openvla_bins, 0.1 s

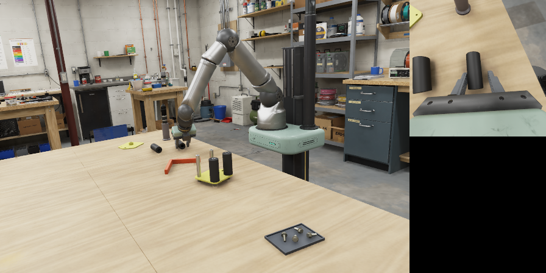R -113 42 1541, -13 68 72, 94 -15 31, 47. Base. Camera 426, -7 -97 -24

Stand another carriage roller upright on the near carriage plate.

128 128 128 128 128 128 108 128 128 128
